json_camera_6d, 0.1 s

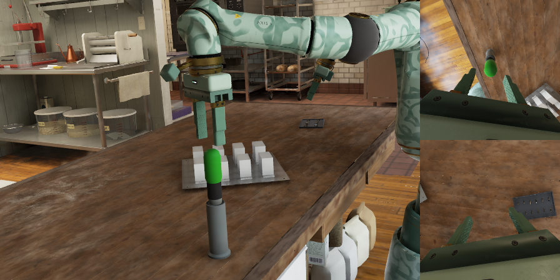R 388 -175 1858, -36 88 32, 22 -26 94, 81. L 0 -9 929, 7 97 25, -47 -19 86, 62. Base. Camera 476, -7 -97 -25
{"right": {"position": [0.388, -0.175, 1.858], "rotation": [-0.909, -0.405, 0.096, 0.215, -0.259, 0.942], "gripper": 0.081}, "left": {"position": [0.000, -0.009, 0.929], "rotation": [-0.879, 0.177, -0.443, -0.472, -0.187, 0.862], "gripper": 0.062}, "base": [0.000, 0.000, 0.000]}

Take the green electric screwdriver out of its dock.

{"right": {"position": [0.388, -0.174, 1.858], "rotation": [-0.909, -0.405, 0.096, 0.215, -0.259, 0.942], "gripper": 0.081}, "left": {"position": [0.000, -0.009, 0.930], "rotation": [-0.879, 0.176, -0.444, -0.472, -0.187, 0.861], "gripper": 0.062}, "base": [0.000, 0.000, 0.000]}
